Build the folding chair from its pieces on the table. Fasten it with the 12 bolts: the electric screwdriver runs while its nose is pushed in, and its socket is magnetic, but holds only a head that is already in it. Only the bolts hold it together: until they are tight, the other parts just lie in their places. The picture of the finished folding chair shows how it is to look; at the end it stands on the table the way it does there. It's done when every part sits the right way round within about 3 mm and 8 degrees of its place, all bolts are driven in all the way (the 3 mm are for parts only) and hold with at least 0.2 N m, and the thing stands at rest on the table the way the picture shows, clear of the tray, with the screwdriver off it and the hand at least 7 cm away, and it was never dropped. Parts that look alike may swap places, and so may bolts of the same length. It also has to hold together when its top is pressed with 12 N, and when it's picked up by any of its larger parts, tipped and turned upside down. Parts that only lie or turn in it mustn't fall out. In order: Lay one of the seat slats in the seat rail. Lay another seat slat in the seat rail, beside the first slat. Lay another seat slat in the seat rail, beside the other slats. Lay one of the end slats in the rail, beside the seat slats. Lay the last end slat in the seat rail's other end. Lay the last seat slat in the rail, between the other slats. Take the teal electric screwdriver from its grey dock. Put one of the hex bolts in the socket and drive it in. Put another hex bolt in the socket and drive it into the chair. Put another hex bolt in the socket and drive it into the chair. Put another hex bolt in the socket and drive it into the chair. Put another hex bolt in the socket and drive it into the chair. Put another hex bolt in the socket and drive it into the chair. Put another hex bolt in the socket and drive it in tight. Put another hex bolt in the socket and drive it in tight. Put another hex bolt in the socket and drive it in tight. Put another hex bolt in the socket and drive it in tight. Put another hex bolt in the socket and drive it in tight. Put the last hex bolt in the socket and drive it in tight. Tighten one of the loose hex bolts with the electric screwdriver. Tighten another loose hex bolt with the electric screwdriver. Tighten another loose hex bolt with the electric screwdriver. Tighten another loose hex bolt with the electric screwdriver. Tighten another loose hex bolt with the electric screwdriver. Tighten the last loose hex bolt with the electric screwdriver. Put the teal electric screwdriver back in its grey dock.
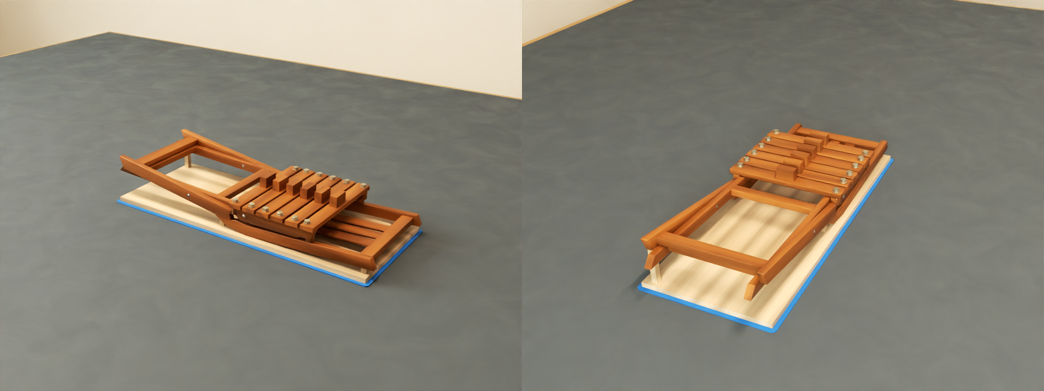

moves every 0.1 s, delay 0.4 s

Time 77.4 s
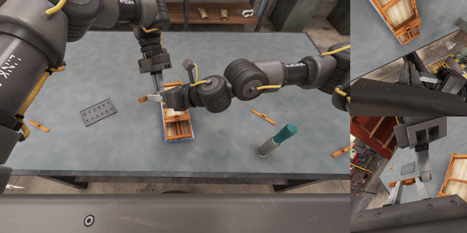C558 R483613341422549538560544567022e602572326 L489620348517575436578450462004e452540334 E500558

L501500500
hold
hold
hold
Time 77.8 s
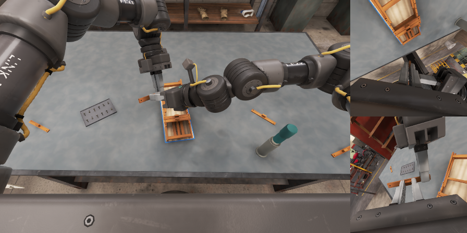C558 R483613341422550538561544566017e601572326 L489620348517575436578450462004e452540334 E500558

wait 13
L501500500500499500526
hold
hold
hold
hold
L499496503
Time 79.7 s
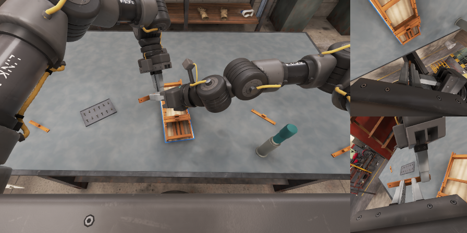C558 R483613341422550538561544567017e601571326 L489620348517575436578450463014e452540334 E500558

L498491508500500500506
L490487513501500500500
L479486516502500501500
L464491514503500502500
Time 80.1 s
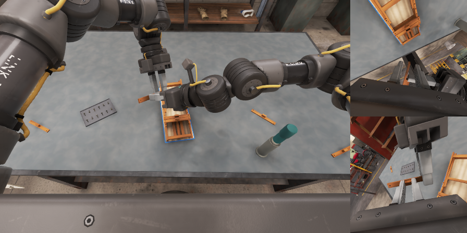C558 R483613341422550538560544567017e601571326 L489619348518575436578450463030e453540334 E500558

L451498509505499502500
R503498498 L444505502506499503500
R508495496 L443507498507499503500
R515498497498500498500 L444509495508499503500
